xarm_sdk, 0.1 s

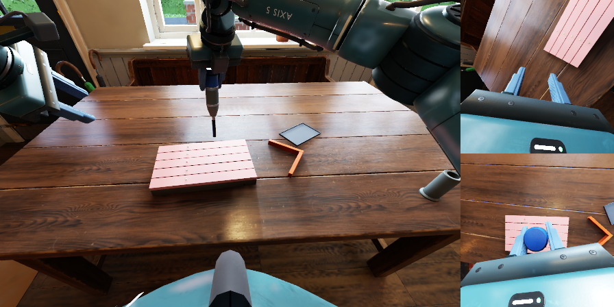R 593 52 266, 40 19 -90, 38 -93 -3, 34. L 452 298 277, 63 -11 -77, -74 -38 -56, 48. Base. Head 0 42. Camera 113 0 451, 74 0 -67, 0 -100 0
right.set_servo_cartesian([592.6, 52.3, 265.9, -177.9, -26.3, 21.2])
right.set_gripper_position(266)
left.set_servo_cartesian([452.3, 298.5, 277.1, -144.0, -18.8, -76.1])
left.set_gripper_position(373)
base.move(0.0, 0.0, 0.0)
head.move(0.0, 42.0)

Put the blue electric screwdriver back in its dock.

right.set_servo_cartesian([580.4, -2.1, 268.7, -177.7, -23.8, 13.3])
right.set_gripper_position(158)
left.set_servo_cartesian([452.0, 298.3, 277.4, -143.9, -18.8, -76.1])
head.move(0.0, 42.1)
